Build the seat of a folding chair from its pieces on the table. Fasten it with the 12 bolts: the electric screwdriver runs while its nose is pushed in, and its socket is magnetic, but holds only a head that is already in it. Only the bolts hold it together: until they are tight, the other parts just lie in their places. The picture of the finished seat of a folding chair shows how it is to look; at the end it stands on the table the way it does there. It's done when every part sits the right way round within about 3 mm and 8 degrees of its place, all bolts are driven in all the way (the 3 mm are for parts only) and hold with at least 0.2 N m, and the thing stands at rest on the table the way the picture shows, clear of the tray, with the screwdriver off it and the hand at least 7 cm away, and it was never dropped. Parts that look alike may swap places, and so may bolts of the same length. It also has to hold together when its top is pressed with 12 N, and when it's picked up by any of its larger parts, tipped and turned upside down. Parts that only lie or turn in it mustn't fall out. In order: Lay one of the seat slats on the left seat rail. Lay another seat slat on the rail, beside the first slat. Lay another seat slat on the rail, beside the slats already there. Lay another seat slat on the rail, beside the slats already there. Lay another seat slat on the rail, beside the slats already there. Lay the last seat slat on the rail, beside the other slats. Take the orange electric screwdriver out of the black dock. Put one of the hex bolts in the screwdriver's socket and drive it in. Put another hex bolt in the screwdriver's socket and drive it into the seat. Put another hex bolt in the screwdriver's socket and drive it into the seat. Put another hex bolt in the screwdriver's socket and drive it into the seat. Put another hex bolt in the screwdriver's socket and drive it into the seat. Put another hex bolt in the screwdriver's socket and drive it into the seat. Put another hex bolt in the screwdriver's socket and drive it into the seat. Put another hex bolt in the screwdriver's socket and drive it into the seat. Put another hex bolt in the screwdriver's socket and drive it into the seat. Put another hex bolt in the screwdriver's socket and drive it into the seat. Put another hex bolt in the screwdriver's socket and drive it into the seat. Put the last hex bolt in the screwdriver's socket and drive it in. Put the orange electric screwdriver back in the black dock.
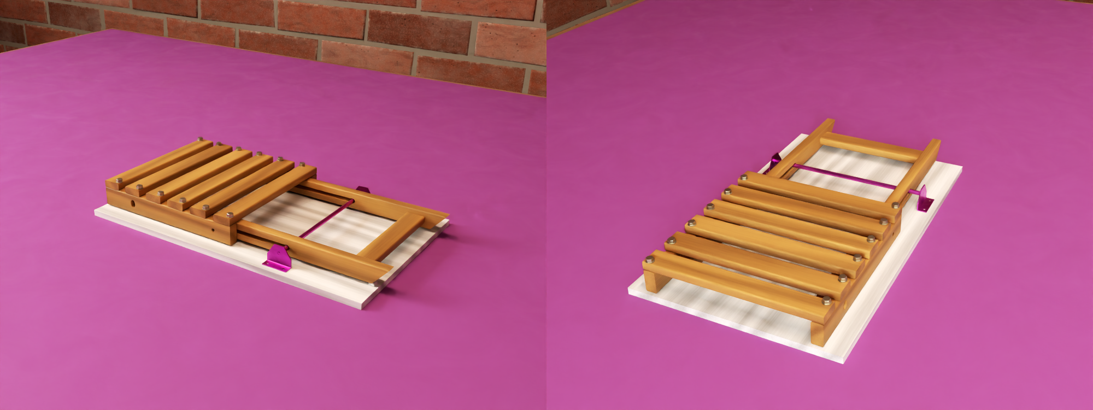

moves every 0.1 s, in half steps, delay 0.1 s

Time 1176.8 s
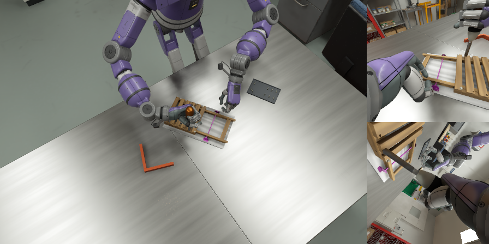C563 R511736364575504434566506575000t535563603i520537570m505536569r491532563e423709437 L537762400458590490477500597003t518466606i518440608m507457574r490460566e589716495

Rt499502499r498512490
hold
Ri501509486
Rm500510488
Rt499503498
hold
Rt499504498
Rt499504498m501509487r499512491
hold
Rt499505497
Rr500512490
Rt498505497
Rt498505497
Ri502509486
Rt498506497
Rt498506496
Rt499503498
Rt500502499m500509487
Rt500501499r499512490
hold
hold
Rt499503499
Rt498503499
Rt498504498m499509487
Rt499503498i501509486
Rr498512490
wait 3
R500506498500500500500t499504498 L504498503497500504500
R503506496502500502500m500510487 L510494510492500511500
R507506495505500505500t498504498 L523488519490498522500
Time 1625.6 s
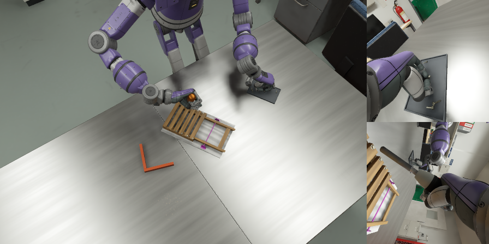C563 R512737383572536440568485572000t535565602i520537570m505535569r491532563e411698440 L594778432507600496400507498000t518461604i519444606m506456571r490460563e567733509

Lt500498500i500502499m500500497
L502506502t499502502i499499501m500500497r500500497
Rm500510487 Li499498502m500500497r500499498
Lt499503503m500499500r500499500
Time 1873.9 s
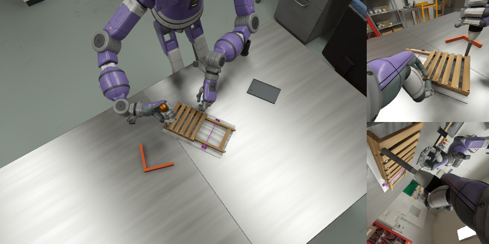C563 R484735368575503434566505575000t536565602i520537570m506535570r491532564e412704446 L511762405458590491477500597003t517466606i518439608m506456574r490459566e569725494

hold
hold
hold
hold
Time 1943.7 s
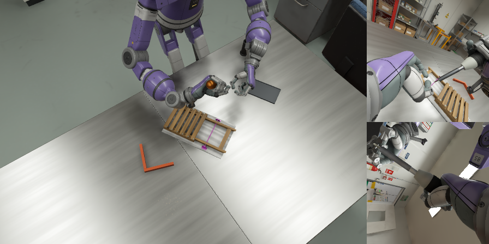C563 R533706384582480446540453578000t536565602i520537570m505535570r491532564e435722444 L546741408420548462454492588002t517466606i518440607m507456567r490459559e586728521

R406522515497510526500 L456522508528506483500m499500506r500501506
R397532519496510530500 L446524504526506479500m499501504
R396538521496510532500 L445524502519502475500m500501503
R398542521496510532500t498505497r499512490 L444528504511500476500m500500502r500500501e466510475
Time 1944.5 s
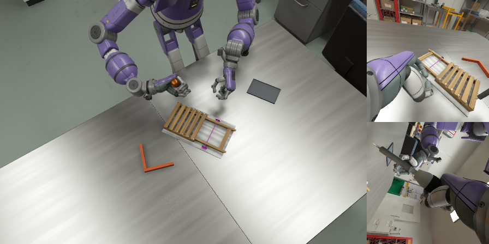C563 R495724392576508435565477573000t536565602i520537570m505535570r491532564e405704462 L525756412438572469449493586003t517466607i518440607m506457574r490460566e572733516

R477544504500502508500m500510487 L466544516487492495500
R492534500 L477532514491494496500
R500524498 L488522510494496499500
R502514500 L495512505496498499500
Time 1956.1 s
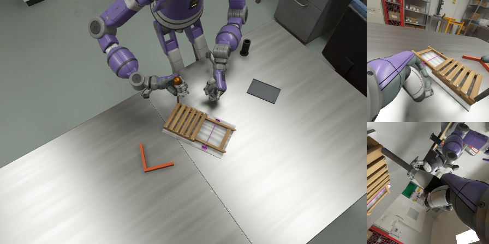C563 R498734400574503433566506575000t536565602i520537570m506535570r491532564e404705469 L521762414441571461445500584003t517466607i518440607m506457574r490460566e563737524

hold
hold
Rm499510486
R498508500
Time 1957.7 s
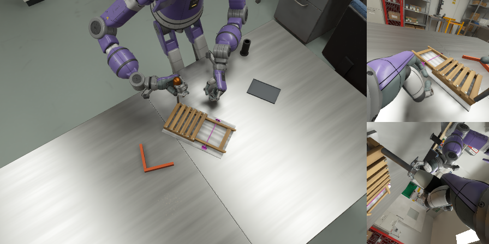C563 R498735400574503433566506574000t536565602i520537570m505535570r490532564e404705469 L521762414441571461445500584003t517466607i518440607m506457574r490460566e563737524

Rm501510486
hold
hold
hold
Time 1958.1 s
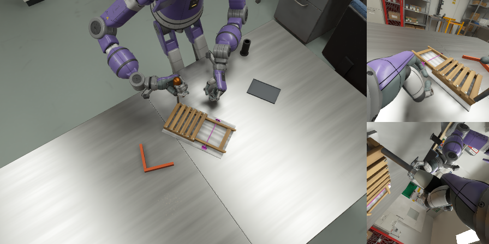C563 R498735400574503433566506575000t536565602i520537570m506535570r491532564e404705469 L521762414441571461445500584003t517466607i518440607m506457574r490460566e563737524

hold
hold
hold
hold
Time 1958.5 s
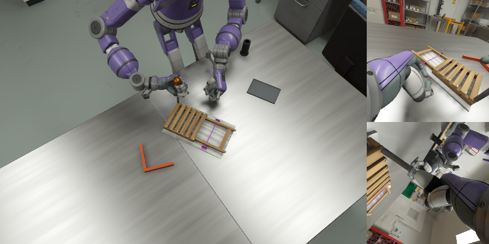C563 R498735400575503434566506575000t536565602i520537570m506535570r491532564e404705469 L521762414441571461445500584003t517466607i518440607m506457574r490460566e563737524

Rm500509486r500512489
hold
hold
hold
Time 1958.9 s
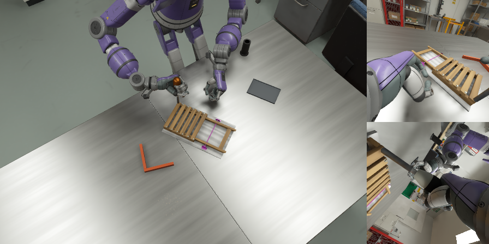C563 R498735400575503433566506575000t536565602i520537570m506535570r491532564e404705469 L521762414441571461445500584003t517466607i518440607m506457574r490460566e563737524

hold
hold
hold
Rm499510486
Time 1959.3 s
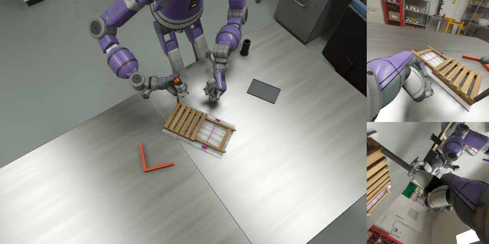C563 R498735400575503433566506575000t536565602i520537570m506535570r491532564e404705469 L521762414441571461445500584003t517466607i518440607m506457574r490460566e563737524

Rr499512489
Ri502508485
hold
hold
hold
hold
Rm500510486r498512490
Rt497505497
hold
hold
hold
Rt498505497
Rm501510486r499512490
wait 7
Rm500509486r500512490
hold
Rt499505496
hold
hold
hold
Rt498504498
Rm499510486
Rr499512489
hold
hold
hold
hold
Rm500510486r498512490
hold
hold
Rt498504498
hold
Rr499512490
hold
hold
hold
Rm501510486
hold
hold
Rt498505498
hold
hold
Rm500510486r500512490
hold
hold
hold
Rt498506496
Rr499512490
hold
hold
Rm499510486
hold
hold
Ri501508485
Rr498512490
hold
Rm500510486
hold
hold
hold
Rr499512490
hold
R500506498 L502500500
R501506496500500498500m501510486 L509498506504498499500
R501504494502500500500 L520494514511496496500e516496501
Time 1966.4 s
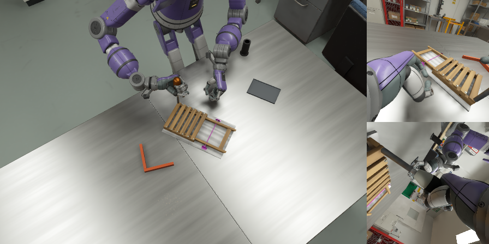C563 R498735400574504433566505575000t536565602i520537570m506535570r491532564e404705469 L522762415442572462444498583003t517466607i518440607m506457574r490460566e563737524

R502504490506500501500 L538490524518494491500
R503504486511500504500r500512490 L559488532525494488500
R506506479517500505500i502508485 L578486539531492486500
R509508475521500508500 L589484545533492486500t500503500i500497501e556484496
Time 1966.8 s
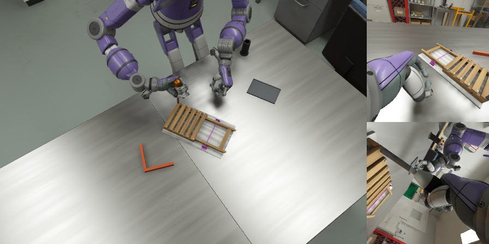C563 R498735397574512434566501575000t536565602i520537570m506535570r491532564e404703464 L533760421449581471440490580003t517466607i518440607m506457574r490460566e570735524

R510512471523500508500 L595480549531492488500
R511512472525500509500m500510486 L599478549528494491500t500503500
R509512473525500509500 L603476548523496496500t500505501i499496500
R509510475523500508500 L603478548518498499500t500503500i499498500e570466528
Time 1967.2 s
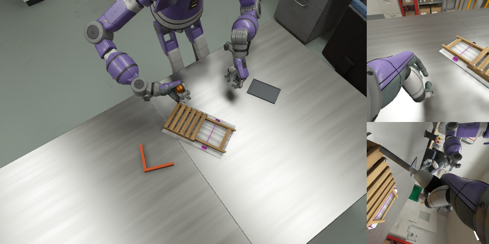C563 R500739391573529438567491574000t536565602i520537570m506535570r491532564e404699454 L556756433455588486435479573010t517471607i518435608m506456574r490460566e582731526

R506504479519500508500 L607474549514500501500t500505500i499496499
R505498485513500505500t498505496m499510486r498512489 L607472547509500504500
R502494490509500504500 L603468546505502505500t500502500
R501490494507500503500 L601468548503502507500i500499500
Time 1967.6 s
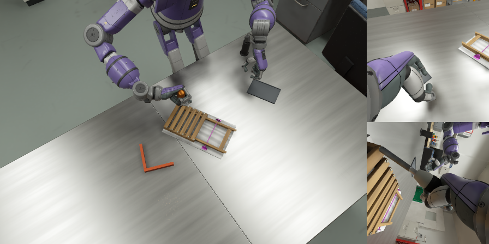C563 R501739388572535440567486573000t536566601i520537570m505535570r491532563e405697449 L578750443453588492436473572015t517475607i517432607m506456574r490460566e596723535

R501484496r499512490 L601466548499504508500
R500484500 L605466546496504511500
R500488500 L607466547492506511500
R500494502 L604466544490506510500
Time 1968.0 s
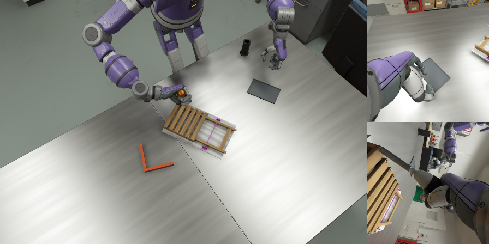C563 R501737388572536441567486573000t536566601i520537570m505535570r491532563e405695448 L597743451447584490440471575015t517474607i517432607m506456574r490460566e605712548

Rm500510486 L601470546488506512500
L603474546484506511500
Rt498505498 L605476548482504511500
L607478549480504510500
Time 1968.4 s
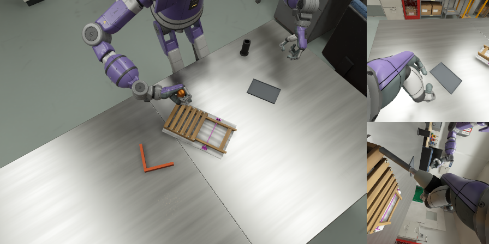C563 R501737388572536441567486573000t536565602i520537570m505535570r491532563e405695448 L620736461440578482446476580015t517474607i517432607m506456574r490460566e609703558

L604482550480504508500
Rt498505497 L602486552480504506500
L603490556479502502500
L597492557480500500500
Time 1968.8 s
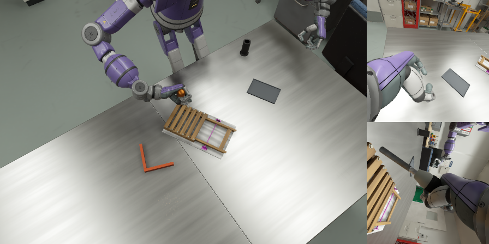C563 R501737388572536441567486573000t536565602i520537570m505535570r491532563e405694448 L639734470436573474448485584015t517474607i517432607m506456574r490460566e610701560

L593498558480498496500
L585500555483496495500
L566502547487496493500
L549502540491496494500
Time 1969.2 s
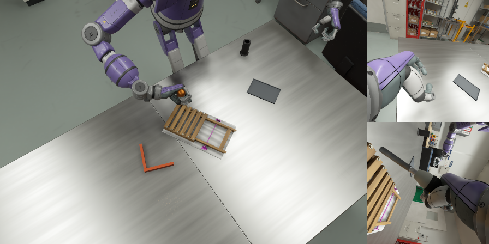C563 R501737388572536441567486573000t536565602i520537570m505535570r491532563e405694448 L657733480439570463446497584015t517474607i517432607m506456574r490460566e611701557

L530502526
Ri501508484 L515500515
hold
hold
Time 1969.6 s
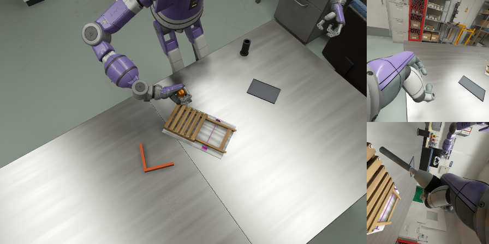C563 R501737388572536441567486573000t536565602i520536570m505535570r491532563e405694448 L661733484441570461445500583015t517474607i517432607m506456574r490460566e612700556

hold
hold
hold
hold
hold
hold
Rm501510486
hold
Ri502508485
hold
Rm500510486
hold
hold
hold
hold
hold
hold
Rm499510486
hold
Rr499512491
hold
hold
hold
Rr499512490
Rm500510486
hold
hold
hold
hold
hold
hold
Rt499506496
hold
hold
hold
hold
hold
Rt498505497
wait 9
Rm501510486r499512489
Rt497505497
hold
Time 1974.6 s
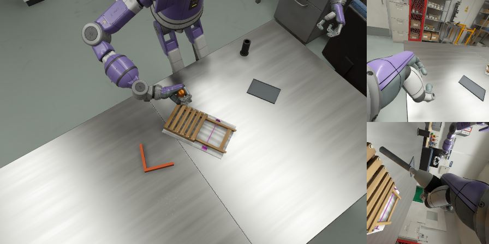C563 R501737388572536441567486573000t536565602i520537570m506535570r491532563e405694448 L661733484441570461445499583015t517474607i517432607m506456574r490460566e612700556

R505498505i501509485
R513498515502502500500
R529498530500502498500m500510486
R544498547501504496500
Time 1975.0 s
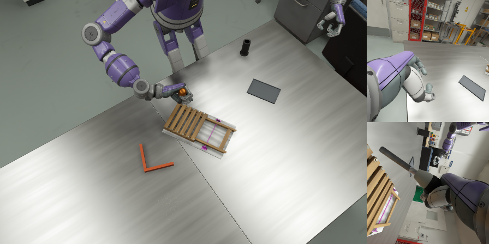C563 R505737392572535440568485572000t535565602i520537570m506535570r491532563e405695449 L661733484441571461445499583015t517474607i517432607m506456574r490460566e612700556

R559496562499504494500r498512490
R571494575500504492500
R578490580500506488500m499510486
R580486580498506487500
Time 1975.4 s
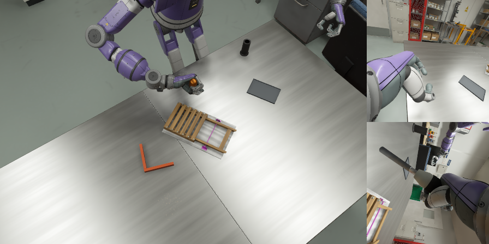C563 R520735407572529437569481569000t535565602i519537570m505535570r490532563e407702452 L661733484441571461445499584015t517474607i517432607m506456574r490460566e612700556

R583482579499506485500t499505497r499512490
R585478577497506485500
R585474579497506483500
R582470581495506481500
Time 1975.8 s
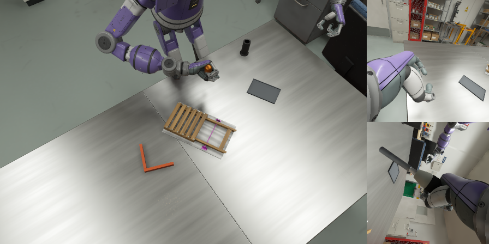C563 R536731420571521433570476567000t536565602i519537570m505535570r491532563e414713457 L661733484441571461445499584015t517474607i517432607m506456574r490460566e612700556

R578468584495506481500
R575466586493504482500
R569460584490500486500
R567456584488498490500i502508485m500510487
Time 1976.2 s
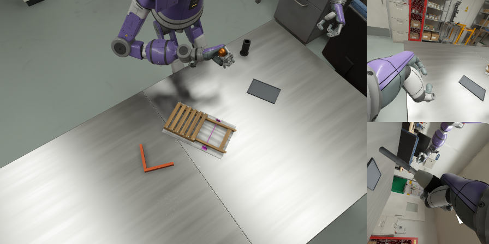C563 R553722439571506429569471566000t536565602i519537570m505535570r491532563e427726465 L661733484441571461445499584015t517474607i517432607m506456574r490460566e612700556

R567456588485494493500
R567462588486490497500
R566468590485486503500
R562472589484482509500
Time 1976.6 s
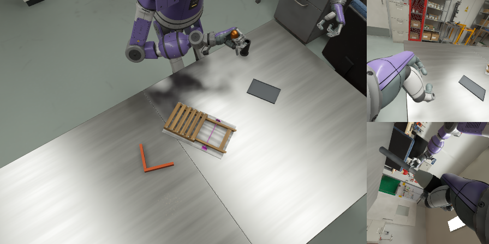C563 R565714455574497433565476572000t536565602i520537570m505535570r491532564e441731459 L661733484441571461445499584015t517474607i517432607m506456574r490460566e612700556

R566478592483480513500
R570484595483478517500
R570488591484476519500m501510486r500512490
R566490584486476520500
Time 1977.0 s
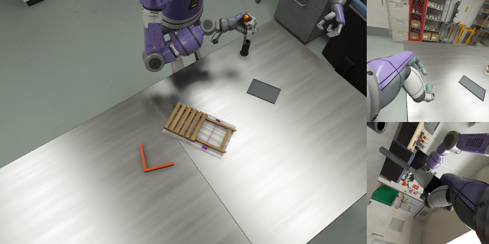C563 R580710474583497444556492583000t536565602i520537570m506535570r491532563e464731445 L661733484441571461445499584015t517474607i517432607m506456574r490460566e612700556

R556498572488480518500e609474464
R540512556491484517500t498505498r499512490
R525522539494488511500
R514528523497492507500
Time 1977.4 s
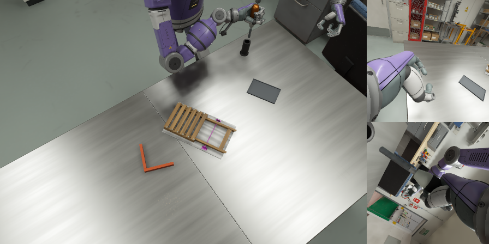C563 R589713487589502454546504589000t536565603i520537570m506535570r491532563e481728441 L661733484441571461445499584015t517474607i517432607m506456574r490460566e612700556

R506526509m500510487 L500500500
R502520502
R498512500
Rt497506496
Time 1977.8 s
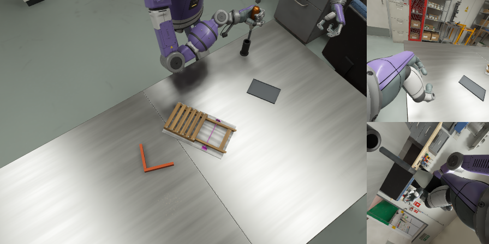C563 R590717488589502455545505589000t536565603i520537570m506535570r491532563e480728442 L661733484441570461445499583015t517474607i517432607m506456574r490460566e612700556

Rm499510486r498512490
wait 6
Rt498505496
hold
hold
Rm500510487
Rr499512490
hold
hold
Rt499505498
hold
hold
hold
Rm501510486
hold
hold
hold
Rr500512491
hold
Rm500510486
hold
Rr499512490
hold
Rt498505496
Rm499510486
Rr498512490
Rt498505497
hold
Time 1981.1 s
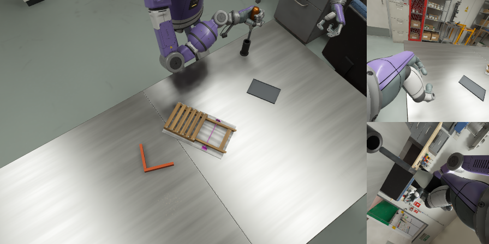C563 R590717488589502455545505589000t536565602i520537570m505535570r491532564e480728442 L661733484441570461445499583015t517474607i517432607m506456574r490460566e612700556

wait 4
Rr499512490
Rt498505498
hold
Rm500510487
Rt498505497
hold
hold
hold
R500502500
R498508502500500502500
R498516502i502509485
R499528504499500504500
R502540502m501510486
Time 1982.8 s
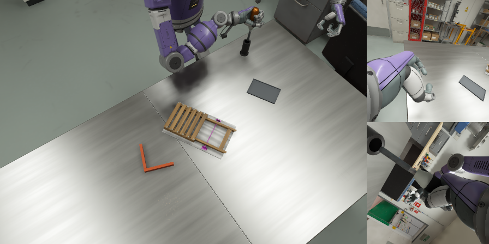C563 R589719488589503455545505589000t536565602i520537570m505535570r491532564e479729444 L661733484441570461445499583015t517474607i517432607m506456574r490460566e612700556

R504546501
R503550496t498505496
R501552496
R498548498
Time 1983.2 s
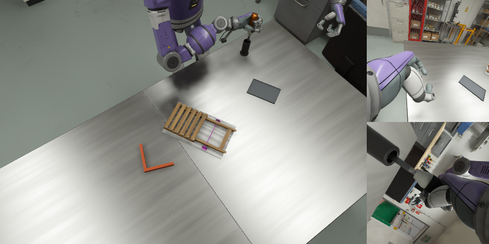C563 R590729488589503455545506589000t536565602i520537570m506535570r491532564e474732448 L661733484441570461445499583015t517474607i517432607m506456574r490460566e612700556

R498544500t498505497
R500536502m500510486
R500524502
R500510502t498505498
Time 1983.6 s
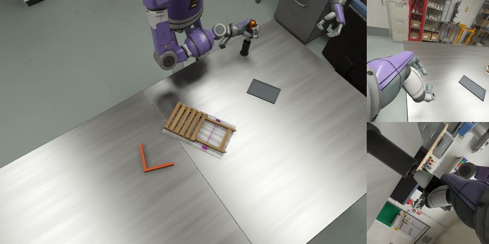C563 R590738488589503455545506589000t536566601i520537570m506535570r491532564e471734453 L661733484441570461445499583015t517474607i517432607m506456574r490460566e612700556

R500504500
hold
Rm499510486
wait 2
R498502500
R498506500
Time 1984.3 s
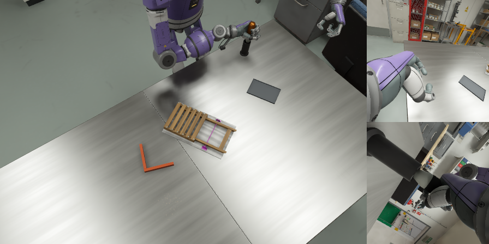C563 R590739488589503455545506589000t536565602i520537570m505535570r491532564e471734453 L661733484441570461445499583015t517474607i517432607m506456574r490460566e612700556

R498510502
R498510502
R498512502
R500498500
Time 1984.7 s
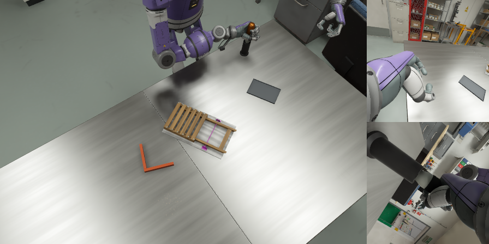C563 R589741488589503455545506589000t536565602i520537570m505535570r491532564e469735455 L661733484441571461445499583015t517474607i517432607m506456574r490460566e612700556

Rm500510487r500512490
hold
R500500502t498506496
hold
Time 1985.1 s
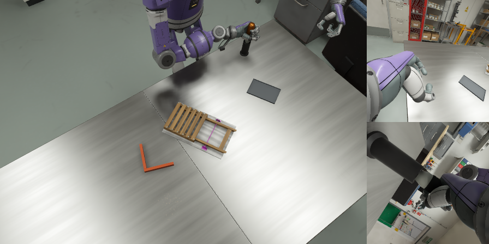C563 R589740488589503455545506589000t536565602i520537570m505535570r491532564e470735454 L661733484441570461445499583015t517474607i517432607m506456574r490460566e612700556

Rr499512490
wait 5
Rm501510486
Rr498512490
hold
Ri501509485
hold
hold
Rm500510486
hold
hold
hold
Ri502509485
hold
Rt498505497r499512490
hold
Rm499510486
hold
hold
hold
hold
Rr500512489
Rm500510487
hold
hold
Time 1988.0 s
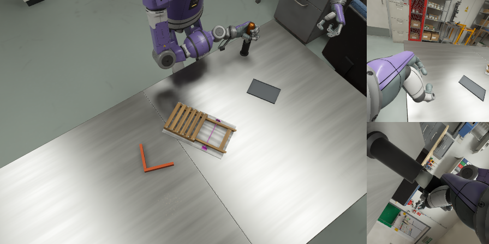C563 R589740488589503455544507589000t536565602i520537570m505535570r491532563e470735454 L661733484441570461445499583015t517474607i517432607m506456574r490460566e612700556

Rr499512490
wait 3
Rm501510486
Rt499500500i500501498m500501498r499502499
Rt499492507i500497511m500502503r499502500
Rt498474520i501510540m499509527r499501513
Rt487445522i502543554m499532547r498523546
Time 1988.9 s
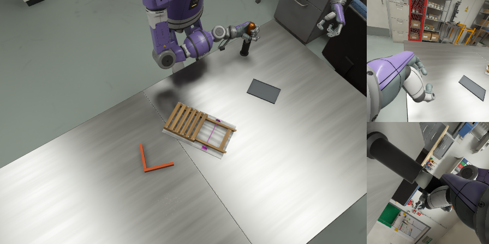C563 R589740488589504455545506589000t535547617i520537599m505538588r490531574e470735454 L661733484441570461445499583015t517474607i517432607m506456574r490460566e612700556

Rt483439513i504569540m499562547r496554554
Rt487458503i500554513m499553526r497567538
Rt490475496i499529497m499538506r499547511
Rt494488497m500517499
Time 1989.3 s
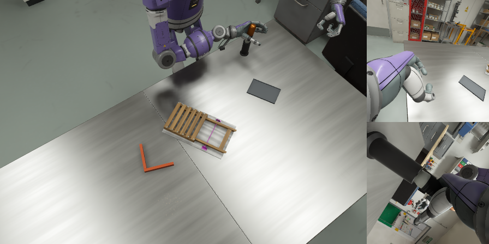C563 R589740488589504455545506589094t518493624i521603625m504600626r487597623e470735454 L661733484441570461445499583015t517474607i517432607m506456574r490460566e612700556

Rr500512498
hold
Ri500501500r500506499
R496500501500500498500m500501500
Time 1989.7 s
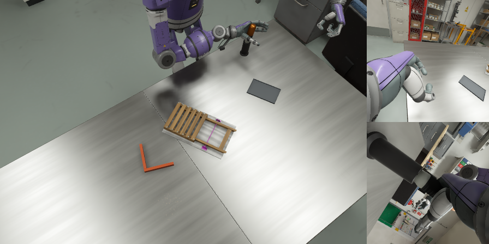C563 R589740488589504455545506589096t515488623i521606624m504606625r487606622e470735454 L661733484441570461445499583015t517474607i517432607m506456574r490460566e612700556

R491498502
R485492505
R478484506
R476470508
